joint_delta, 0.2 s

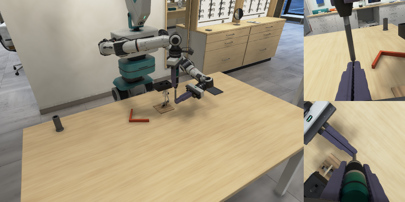R joints 103 7 -88 55 -79 99 21, 560 -37 268, 0 4 -100, 48 -87 -3, 34. L joints 49 13 -33 50 -72 80 -87, 563 -20 139, -8 -97 -24, -100 9 0, 2. Torso joints 336. Base. Camera 1342 -708 784, -71 46 -53, 56 83 -3

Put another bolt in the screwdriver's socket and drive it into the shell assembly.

R506467488465496515535490 L499500500502500499501499 B500500500
